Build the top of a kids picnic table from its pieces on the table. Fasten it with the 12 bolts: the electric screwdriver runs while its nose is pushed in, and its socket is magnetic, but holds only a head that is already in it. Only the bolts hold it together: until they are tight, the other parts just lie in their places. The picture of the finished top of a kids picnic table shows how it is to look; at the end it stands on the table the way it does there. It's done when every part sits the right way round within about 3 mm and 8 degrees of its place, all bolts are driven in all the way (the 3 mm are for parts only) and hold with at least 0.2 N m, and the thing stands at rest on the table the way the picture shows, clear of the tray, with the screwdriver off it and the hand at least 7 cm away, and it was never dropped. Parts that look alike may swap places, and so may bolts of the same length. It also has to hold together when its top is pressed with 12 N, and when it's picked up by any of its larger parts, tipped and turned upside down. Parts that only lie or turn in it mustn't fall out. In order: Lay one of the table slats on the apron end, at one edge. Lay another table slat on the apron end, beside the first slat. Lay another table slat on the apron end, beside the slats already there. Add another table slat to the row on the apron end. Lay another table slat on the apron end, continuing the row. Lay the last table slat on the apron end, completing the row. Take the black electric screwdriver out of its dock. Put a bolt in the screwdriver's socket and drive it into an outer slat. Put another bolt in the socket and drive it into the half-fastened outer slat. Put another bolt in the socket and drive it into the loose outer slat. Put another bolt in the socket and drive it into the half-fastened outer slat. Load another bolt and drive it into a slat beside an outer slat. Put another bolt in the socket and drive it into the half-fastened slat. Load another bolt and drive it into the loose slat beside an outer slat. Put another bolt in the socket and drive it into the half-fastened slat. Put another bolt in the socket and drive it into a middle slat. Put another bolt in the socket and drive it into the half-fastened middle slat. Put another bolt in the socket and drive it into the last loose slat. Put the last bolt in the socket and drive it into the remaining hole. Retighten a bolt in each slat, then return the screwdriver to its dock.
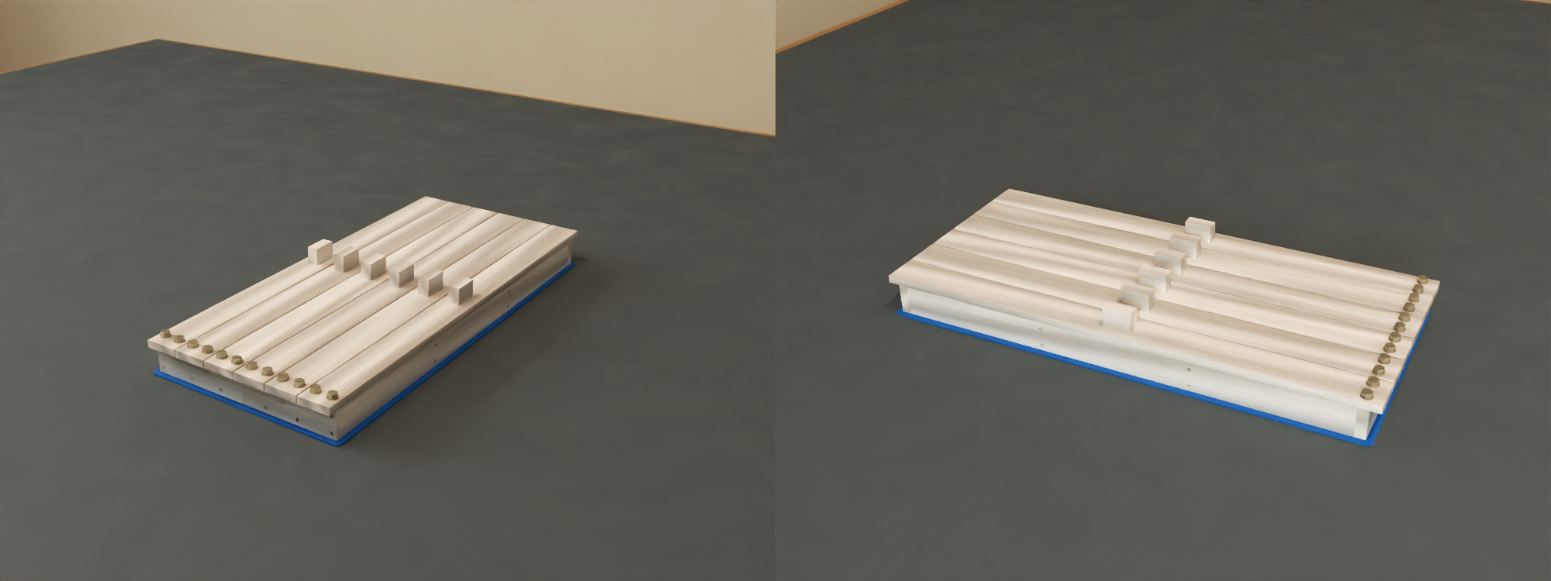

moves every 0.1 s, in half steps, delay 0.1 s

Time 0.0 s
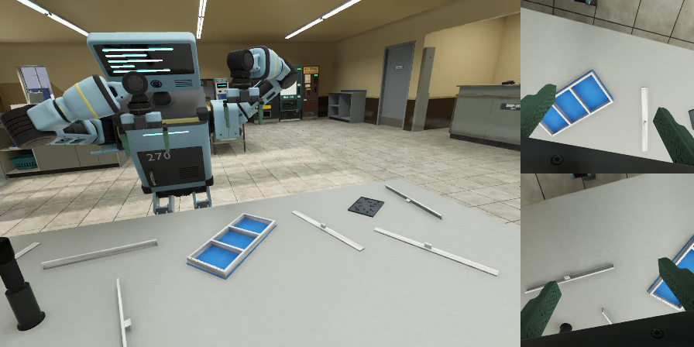C519 R406547455500600500597500524110e338518431 L485532486500600500597500523110e529486549

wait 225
R496502497500502500500
R487506493500506500500e480494502
R475512489503512501495e459486505
R461516483505518502500e440476511
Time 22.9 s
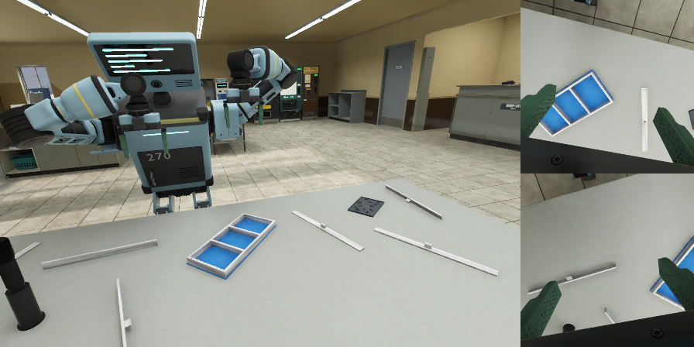C519 R404548454500600501598500521110e336518431 L485532486500600500597500523110e529486549

R448522477505526502490e422474516
R438528471504532500500e412482520
R432532469506534499495
R429534469509534500500
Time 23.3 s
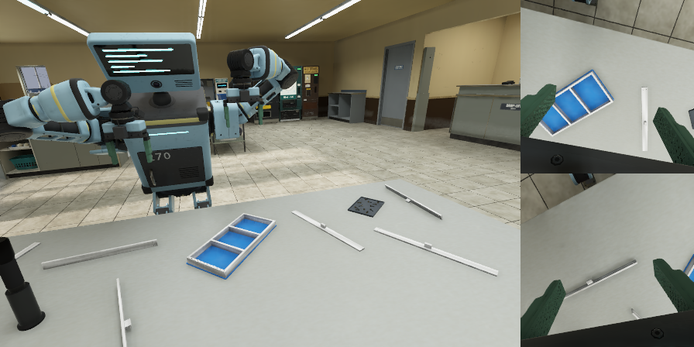C519 R393553449500600504600500500094e321513434 L485531486500600500597500523110e529486549

R431534468509534500495e421528524
R431530468506534499500
R431528468506536499494
R431528468506534499500
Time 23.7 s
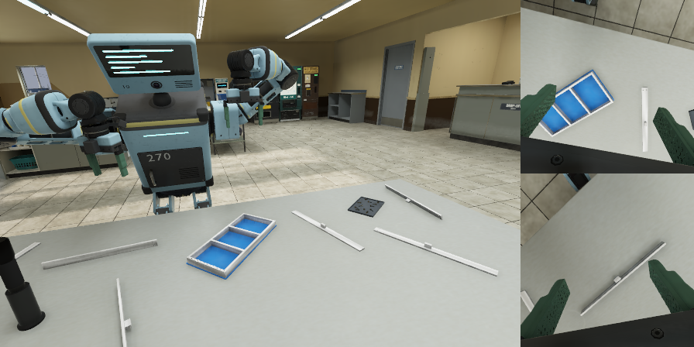C519 R378560442503599510597500474084e302519439 L485532486500600500597500523110e529487549

R432532465506534499495
R432532465506536499500
R433532467505534497495e440518545
R432532465505534497500
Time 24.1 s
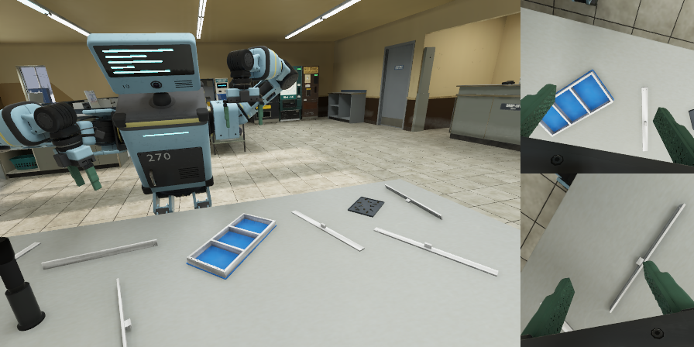C519 R363567434508599514586500450073e288526447 L485532486500600500597500523110e529487549

R432532465505536497495
R432532465505534497500
R432532465504534495494
R432532465503534494500
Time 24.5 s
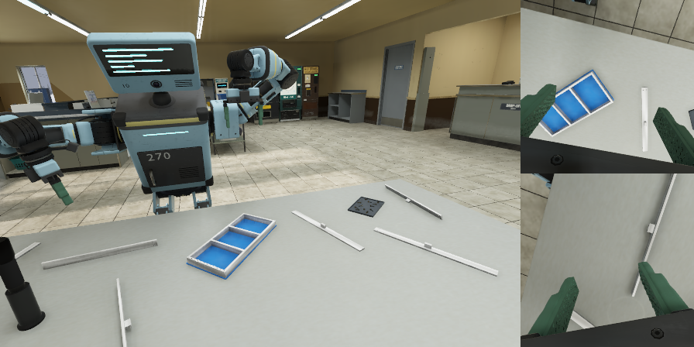C519 R348574427515598515570501429063e276530458 L485532486500600500597500523110e529486549

R435532466504534495495
R434532464504534495500
R433530462503536494495
R431530463502536495500
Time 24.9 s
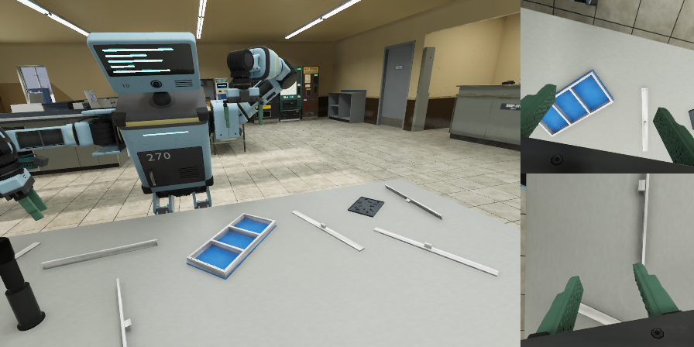C519 R333581419523596514549501413052e269534467 L485532486500600500597500523110e529486549

R432530465502534495494
R431530463502534495500
R433530462502536495495
R433530462501536493500
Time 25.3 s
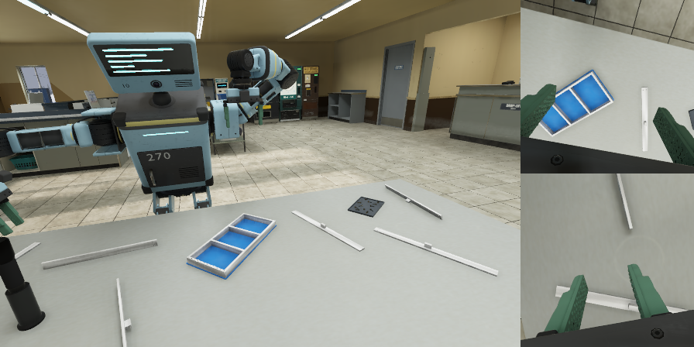C519 R319587411530595508525501403041e265536473 L485532486500600500597500523110e529486549

R434534464501534493495
R432538465501534493500
R441544469500530496500
R457552476498522497500
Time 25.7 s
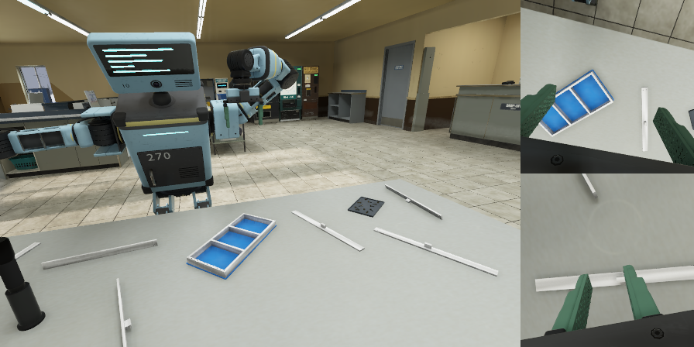C519 R304595403537593501499501400036e263537477 L485532486500600500597500523110e529486549

R473550485499514498500
R487538493e503500496
R496522497500502500503
R499510498
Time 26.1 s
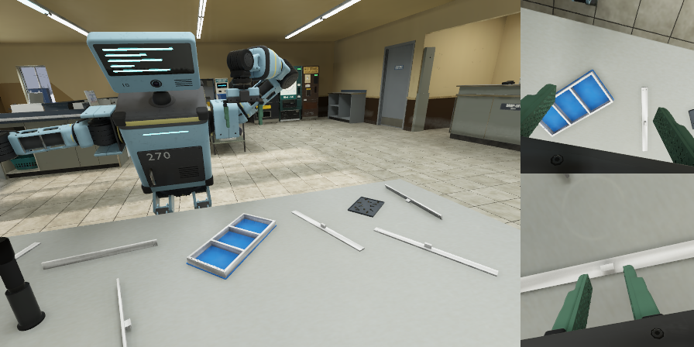C519 R299604400538593497490501400036e264538476 L485531486500600500597500523110e529486549

R501504502500500500495
hold
R500498500
hold
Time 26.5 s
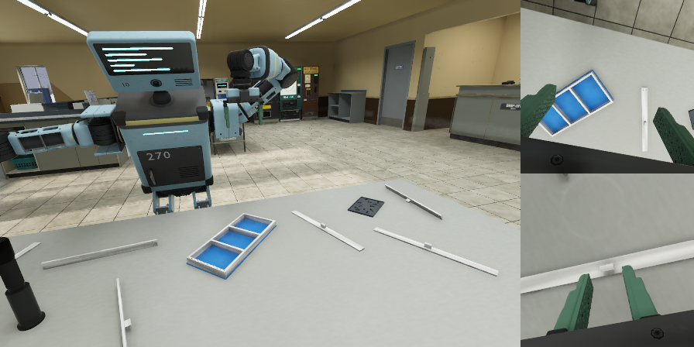C519 R299605400538593497490501401034e264538476 L485532486500600500597500523110e529486549

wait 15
R502506499
R504516500
R507524501
R509528500
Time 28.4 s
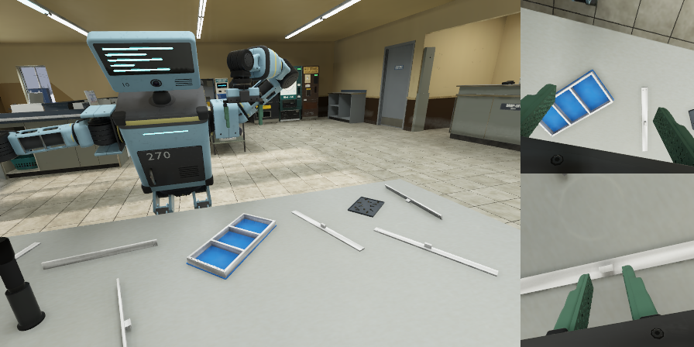C519 R300606400538593497490501401034e264538476 L485532486500600500597500523110e529486549

R509526500
R507518501
R506512499
R503510498
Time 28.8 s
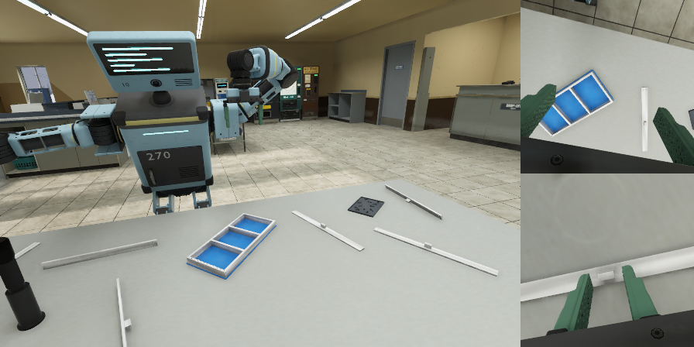C519 R301612400538593497490501401034e265540474 L485532486500600500597500523110e529486549

R502508499
hold
hold
R500500500500500500466
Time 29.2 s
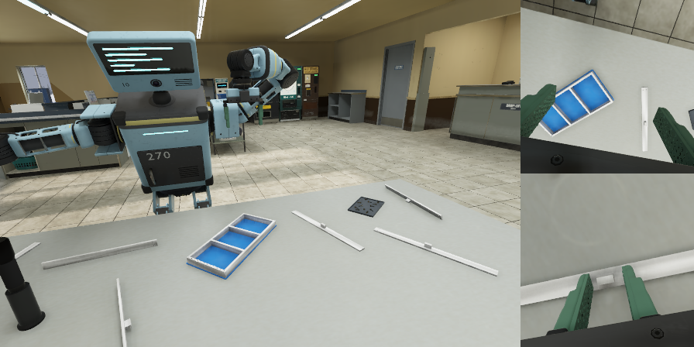C519 R302613400538593497490501401034e265540474 L485532486500600500597500523110e529486549

hold
hold
hold
hold
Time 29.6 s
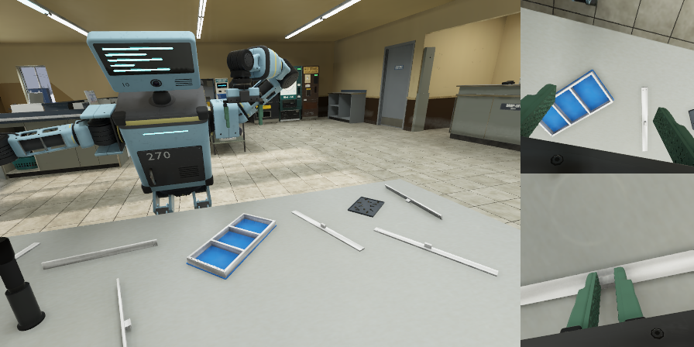C519 R302613400538593497490501401017e265540474 L485532486500600500597500523110e529486549

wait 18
R500498500
R500488500
R500472500
R500452500
R500434500
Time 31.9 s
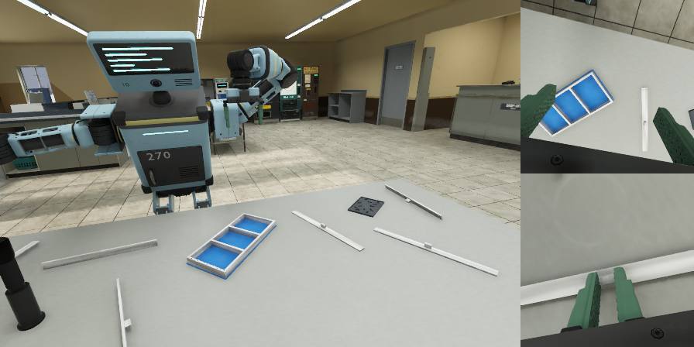C519 R302610400538593497490501401017e265540474 L485532486500600500597500523110e529486549

R500422500
R500416500
R500410500
R500406500
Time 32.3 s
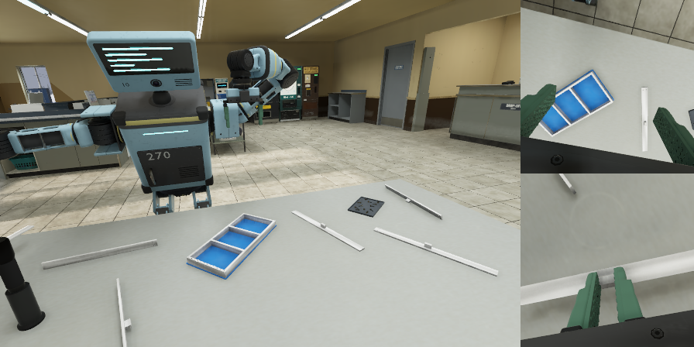C519 R302594400538593497490500401017e263537477 L485532486500600500597500523110e529486549

R502402499
R502404499
R502406499e506480490
R500406500 Le500504500
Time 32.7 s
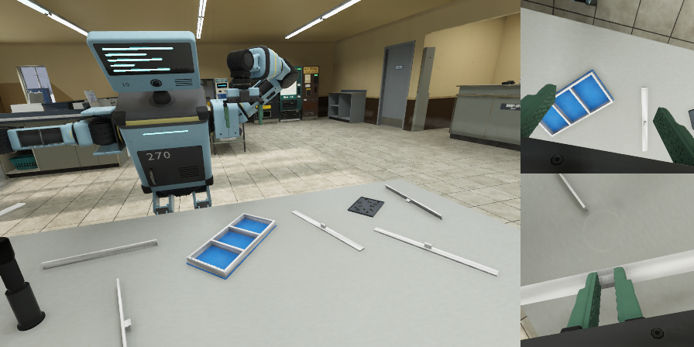C519 R302573400538593497490501400017e264534476 L485532486500600500597500523110e529486549

R500416500e509480483
R500430500 Le498506501
R502446499e506482490
R501474502 Le500508500
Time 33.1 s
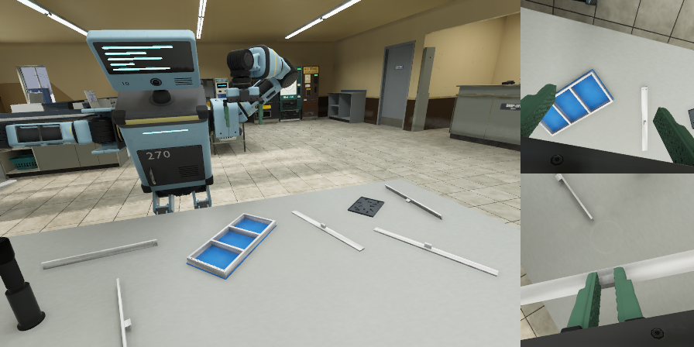C519 R302554400538592497490500400017e266530472 L485531486500600500597500523110e529485549

Re500488500
Le500508500
R499498498e499492503
Le499508498
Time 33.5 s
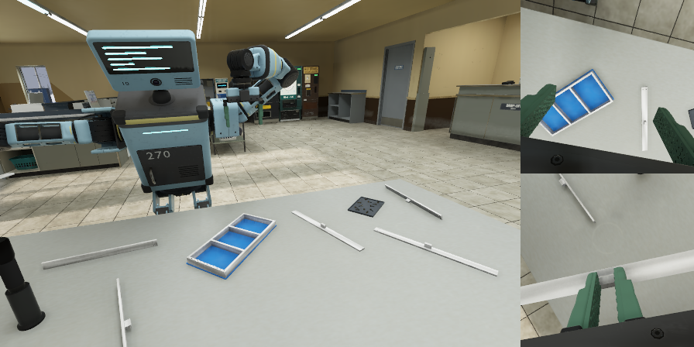C519 R302550400538592497490500400017e266529471 L485531486500600500597500523110e529485549

Re497492504
Le500506500
Re497492504
Le500508500
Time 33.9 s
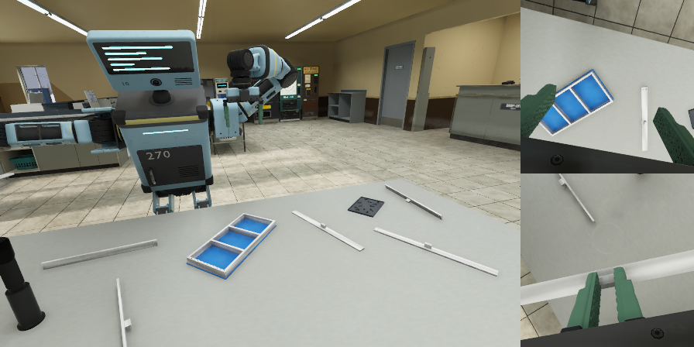C519 R302550400538592497490500400017e266529471 L485531486500600500597500523110e529485549

Re499494503
hold
B501502500
B501504500
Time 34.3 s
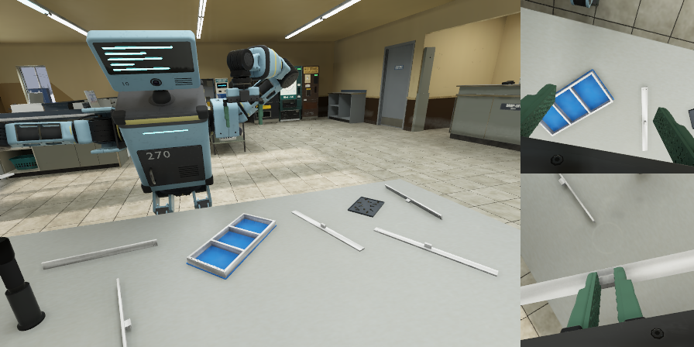C519 R302550400538592497490500400017e266528472 L485531486500600500597500523110e529485549

B502508500
B504512500
B505515500
B506518500
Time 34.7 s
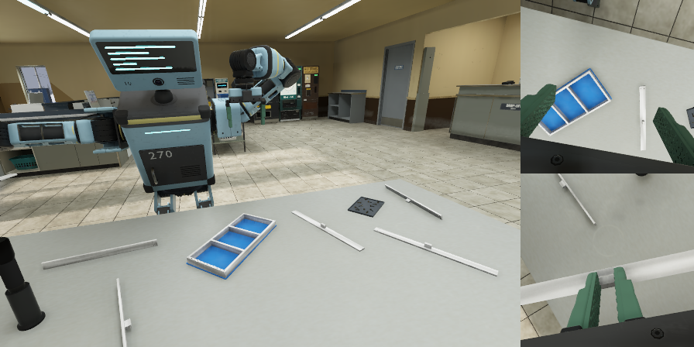C519 R305551400538593497490501400017e270528472 L488532486500600500597500523110e532485548

B506521500
B507524500
B508527500
B509529500
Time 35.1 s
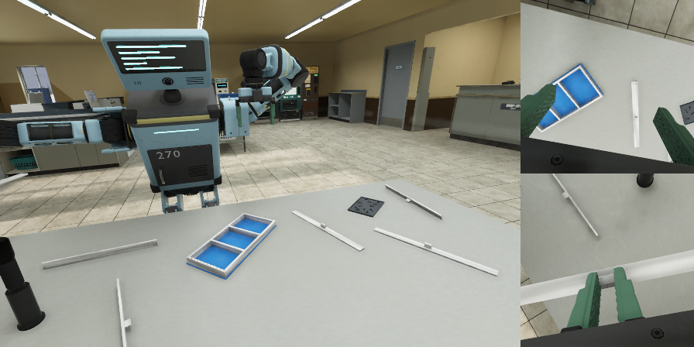C519 R314551399538593497490501400017e279528471 L497532485500600500597500523110e542485548

B510532500
B511533500
B511535500
B511536500
